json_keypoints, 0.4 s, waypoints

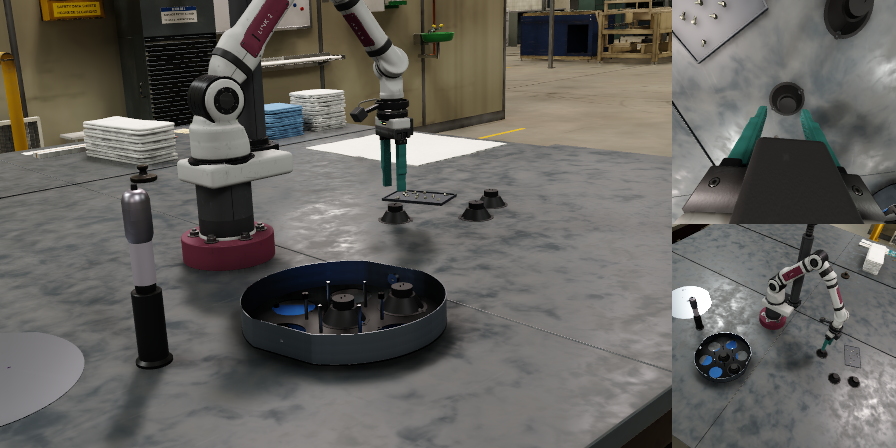R 56 381 78, 0 0 -100, 96 -29 0, 50. Camera 1169 -741 435, -73 63 -27, 66 75 -5
{"arm": {"points": [55.7, 381.3, 197.8, 22.7, 391.2, 77.6, 89.5, 371.3, 77.9]}}

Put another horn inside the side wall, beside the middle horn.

{"arm": {"points": [61.0, 376.5, 157.0, 29.5, 385.9, 36.9, 93.4, 366.8, 37.2]}}
